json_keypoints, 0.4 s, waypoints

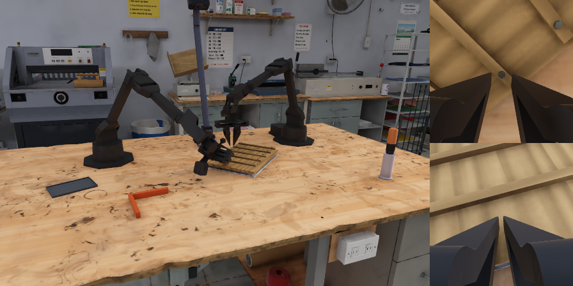R 336 -28 796, -36 65 -67, 88 47 -1, 4. L 184 56 823, 0 0 -100, -9 -100 0, 15. Camera 1417 -471 1230, -90 33 -29, 34 94 1
{"right": {"points": [379.4, -106.0, 876.7, 326.1, -33.5, 796.5, 346.8, -22.3, 796.3]}, "left": {"points": [183.4, 56.2, 943.3, 181.9, 38.5, 823.3, 185.3, 73.8, 823.3]}}

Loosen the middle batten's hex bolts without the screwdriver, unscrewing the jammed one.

{"right": {"points": [379.7, -105.7, 876.5, 326.5, -33.0, 796.4, 347.3, -21.8, 796.2]}, "left": {"points": [183.4, 56.0, 939.3, 181.8, 36.8, 819.3, 185.5, 75.1, 819.3]}}
